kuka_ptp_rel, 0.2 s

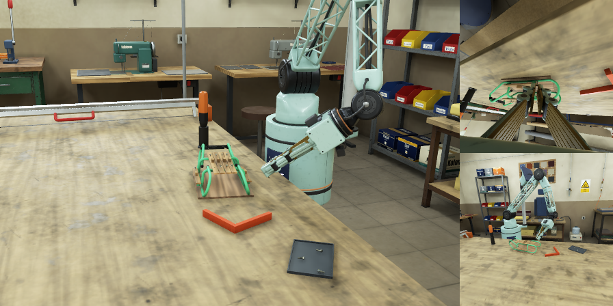R joints -58 41 125 -58 58 -14, 509 311 79, 45 -64 -62, 82 57 1, 6. Torso joints 9. Base. Camera 1497 1235 547, -64 -71 -30, -75 66 1

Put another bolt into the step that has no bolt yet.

PTP_REL {A1 -0.60, A2 2.86, A3 2.29, A4 -1.26, A5 5.14, A6 6.09}
GRIP(0.0)
